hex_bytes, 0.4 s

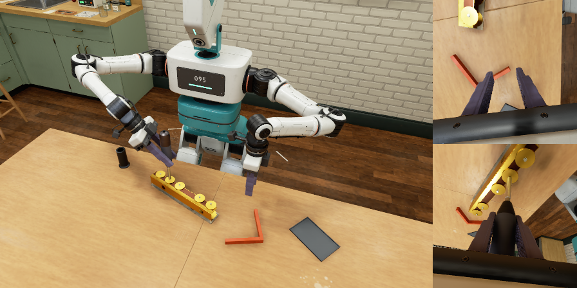R -154 721 778, 61 79 -9, 15 0 99, 37. L 135 751 675, 0 100 0, 34 0 94, 45. Base. Camera 895, 1 64 77, 100 -2 0

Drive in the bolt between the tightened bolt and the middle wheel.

7FC7EC7F1800800800CA5800800800800800800A61800800800
